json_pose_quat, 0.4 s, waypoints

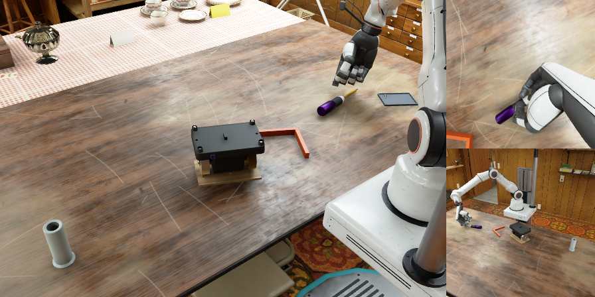R 569 -266 68, -24 74 -64, 49 -47 -73, 1, tips 24 51 154, 26 83 156, 9 62 106, -14 57 94, -30 55 85. Camera -271 785 766, 66 -46 -60, -58 -82 0
{"arm": {"position": [0.569, -0.266, 0.068], "rotation": [0.427, -0.859, -0.284, -0.004], "gripper": 0.001, "thumb": [0.024, 0.051, 0.154], "index": [0.026, 0.083, 0.156], "middle": [0.009, 0.062, 0.106], "ring": [-0.014, 0.057, 0.094], "little": [-0.030, 0.055, 0.085]}}

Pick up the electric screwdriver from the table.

{"arm": {"position": [0.551, -0.240, 0.074], "rotation": [0.372, -0.794, -0.478, -0.053], "middle": [0.009, 0.062, 0.105]}}
